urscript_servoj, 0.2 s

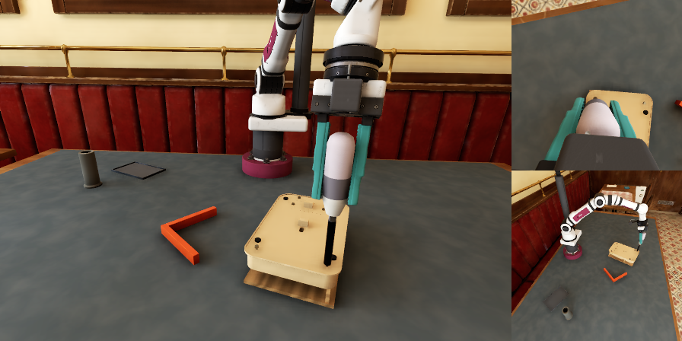R joints -13 47 60 -28 71 14, 564 97 182, 24 -7 -97, -30 -95 -1, 33. Camera 898 12 334, -93 -5 -35, -6 100 1
servoj([-0.2212, 0.8276, 1.0433, -0.4830, 1.2319, 0.2405])
rq_move(149)

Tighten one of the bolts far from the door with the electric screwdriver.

servoj([-0.2231, 0.8347, 1.0469, -0.4894, 1.2236, 0.2496])
rq_move(255)
